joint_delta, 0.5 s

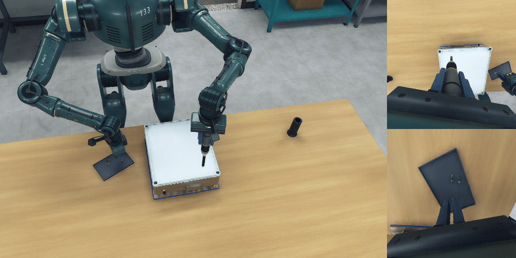R joints 56 33 -88 95 60 -77 139, 411 -120 804, 0 1 -100, -96 -28 0, 8. L joints 85 29 -75 68 81 -100 21, 577 201 1065, 0 0 -100, -27 -96 0, 30. Torso joints 466. Base. Camera 1211 -20 1978, -60 16 -79, 21 98 4

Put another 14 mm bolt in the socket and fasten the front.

R495497498494495504499501 L501518486411493525251470 T502 B500500500
